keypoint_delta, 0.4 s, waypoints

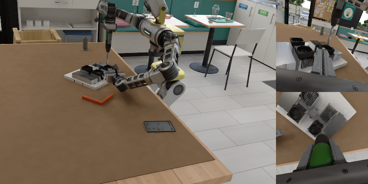R -132 576 1873, -1 100 -1, -38 0 92, 37. L -97 708 1699, -39 -1 92, 92 0 39, 2. Base. Camera 818, 5 44 90, 99 -11 0

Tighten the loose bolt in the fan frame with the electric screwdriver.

R499505501486500534515500465 L500500500504500502496500498 B500500500
